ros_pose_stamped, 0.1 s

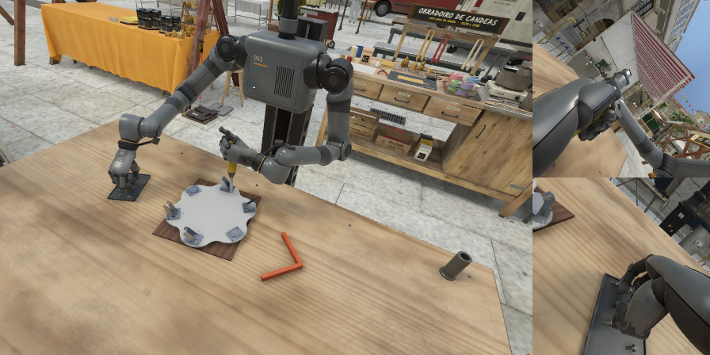R 607 -298 22, 1 6 -100, 98 21 2, 3, tips 17 33 107, 25 60 109, 6 44 75, -13 40 66. L 388 -34 229, -49 -86 13, -87 47 -16, 0, tips 70 -93 79, 24 -39 72, 6 -38 71, -13 -34 66. Camera 1036 405 690, -72 -30 -63, -46 88 11
right_pose: {position: {x: 0.6065, y: -0.2975, z: 0.0221}, orientation: {x: -0.629, y: -0.777, z: -0.025, w: 0.017}}
right_gripper: {position: 0.0027}
right_thumb: {thumb_x: 0.0174, thumb_y: 0.0328, thumb_z: 0.1072}
right_index: {index_x: 0.0252, index_y: 0.0602, index_z: 0.1089}
right_middle: {middle_x: 0.0056, middle_y: 0.0438, middle_z: 0.0746}
right_ring: {ring_x: -0.0131, ring_y: 0.0404, ring_z: 0.0665}
left_pose: {position: {x: 0.3879, y: -0.0342, z: 0.2291}, orientation: {x: 0.284, y: -0.594, z: 0.428, w: 0.619}}
left_gripper: {position: 0.0000}
left_thumb: {thumb_x: 0.0700, thumb_y: -0.0932, thumb_z: 0.0794}
left_index: {index_x: 0.0242, index_y: -0.0386, index_z: 0.0718}
left_middle: {middle_x: 0.0056, middle_y: -0.0378, middle_z: 0.0707}
left_ring: {ring_x: -0.0126, ring_y: -0.0342, ring_z: 0.0664}

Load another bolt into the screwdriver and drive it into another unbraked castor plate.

right_pose: {position: {x: 0.6111, y: -0.2980, z: 0.0220}, orientation: {x: -0.526, y: -0.849, z: -0.029, w: 0.033}}
right_gripper: {position: 0.0028}
right_thumb: {thumb_x: 0.0175, thumb_y: 0.0336, thumb_z: 0.1072}
right_index: {index_x: 0.0250, index_y: 0.0604, index_z: 0.1090}
right_middle: {middle_x: 0.0056, middle_y: 0.0438, middle_z: 0.0747}
right_ring: {ring_x: -0.0132, ring_y: 0.0406, ring_z: 0.0667}
left_pose: {position: {x: 0.3892, y: -0.0335, z: 0.2256}, orientation: {x: 0.284, y: -0.588, z: 0.429, w: 0.624}}
left_thumb: {thumb_x: 0.0669, thumb_y: -0.0947, thumb_z: 0.0789}
left_index: {index_x: 0.0242, index_y: -0.0393, index_z: 0.0675}
left_middle: {middle_x: 0.0056, middle_y: -0.0399, middle_z: 0.0647}
left_ring: {ring_x: -0.0126, ring_y: -0.0372, ring_z: 0.0616}
